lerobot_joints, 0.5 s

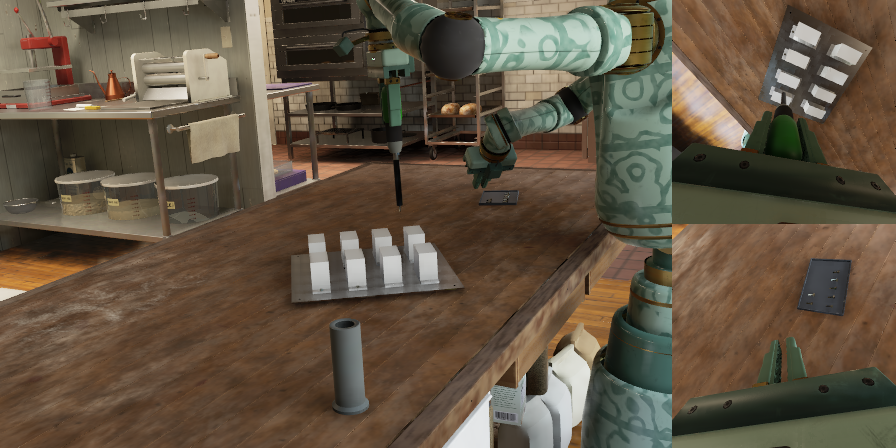R joints 60 27 -83 109 83 -155 5, 477 -187 84, 47 -52 -72, -75 -67 -1, 9. L joints 100 63 -74 110 149 -137 -37, 440 325 310, -3 1 -100, 69 -73 -3, 34. Torso joints 305. Base. Camera -202 1546 476, 52 -82 -25, -85 -52 -7
{"right_j1.pos": 60.5, "right_j2.pos": 27.3, "right_j3.pos": -83.1, "right_j4.pos": 109.3, "right_j5.pos": 83.1, "right_j6.pos": -155.0, "right_j7.pos": 5.4, "right_grip.pos": 8, "left_j1.pos": 99.9, "left_j2.pos": 63.0, "left_j3.pos": -74.3, "left_j4.pos": 109.8, "left_j5.pos": 149.1, "left_j6.pos": -137.0, "left_j7.pos": -36.7, "left_grip.pos": 31, "t1.pos": 305.4, "forward.pos": 0.0, "left.pos": 0.0, "turn_left.pos": 0.0}

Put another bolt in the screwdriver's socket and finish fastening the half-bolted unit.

{"right_j1.pos": 71.6, "right_j2.pos": 31.8, "right_j3.pos": -88.7, "right_j4.pos": 103.3, "right_j5.pos": 99.0, "right_j6.pos": -144.1, "right_j7.pos": 16.3, "right_grip.pos": 9, "left_j1.pos": 77.0, "left_j2.pos": 73.0, "left_j3.pos": -64.8, "left_j4.pos": 113.8, "left_j5.pos": 126.8, "left_j6.pos": -119.2, "left_j7.pos": -65.5, "left_grip.pos": 1, "t1.pos": 305.3, "forward.pos": 0.0, "left.pos": 0.0, "turn_left.pos": 0.0}
